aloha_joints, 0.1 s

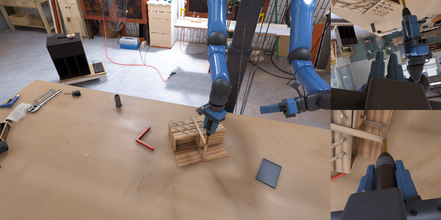R joints -10 50 36 -5 -81 -135, 705 -124 255, 9 -7 -99, 56 83 0, 33. L joints 7 37 57 63 -102 62, 631 91 359, -4 -88 -47, 88 -25 40, 10. Torso joints 841. Base. Camera 1379 -142 948, -72 -21 -67, -27 96 -1
[0.130, 0.644, 1.001, 1.093, -1.772, 1.082, 0.10, -0.175, 0.866, 0.628, -0.083, -1.415, -2.357, 0.35, 0.841, 0.000, 0.000, 0.000]

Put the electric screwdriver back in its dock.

[0.130, 0.638, 1.015, 1.094, -1.774, 1.088, 0.11, -0.159, 0.817, 0.771, -0.075, -1.505, -2.351, 0.00, 0.841, 0.000, 0.000, 0.000]
